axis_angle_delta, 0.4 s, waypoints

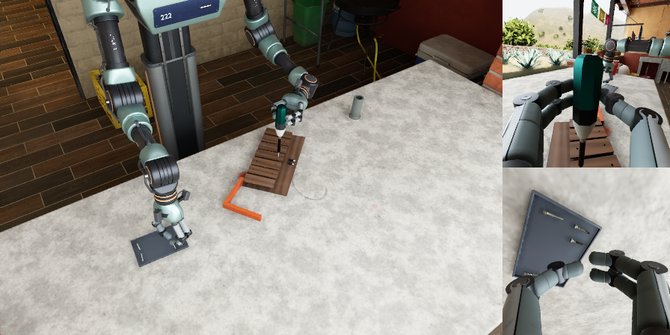R 601 -338 47, 18 -12 -98, 89 44 11, 6, tips 0 -12 129, 12 11 131, -12 11 131. L 459 142 190, 49 -87 6, -87 -49 1, 27, tips 0 23 145, 12 -21 147, -12 -21 146. Base. Camera 1252 -496 964, -59 39 -70, 55 84 0

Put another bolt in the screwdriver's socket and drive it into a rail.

right position: 0.0 0.0 0.0; gripper: 0.6; thumb: 0.0 0.0 0.0; index: 0.0 0.0 0.0; middle: 0.0 0.0 0.0
left position: 0.0 0.0 0.1; rotation: -0.49 -0.87 -0.08 0.1; gripper: 1.2; thumb: 0.0 -2.6 -1.1; index: 0.0 2.4 -1.0; middle: 0.0 2.2 -0.9
base: 0.0 0.0 0.0
